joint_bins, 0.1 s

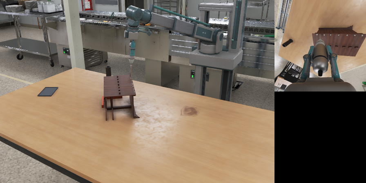R joints 12 108 207 207 -10 -110 36, 849 -200 328, -7 -15 -99, 77 62 -15, 34. Torso joints 555. Base. Camera 2147 689 763, -76 -51 -40, -54 84 -3

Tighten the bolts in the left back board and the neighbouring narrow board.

130 128 129 129 135 128 127 0 128 128 128 128
